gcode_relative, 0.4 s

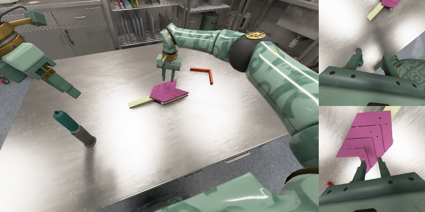R 659 -230 74, -1 1 -100, 54 84 0, 34. L 482 133 269, -1 -29 -96, -74 -64 20, 60. Base. Head -18 52. Camera 185 -24 497, 58 -19 -79, -32 -95 0

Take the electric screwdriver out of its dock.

T2 G91 G1 X-8.8 Y35.4 Z-15.6 A14.7 B-0.5 C-9.8 S60.2
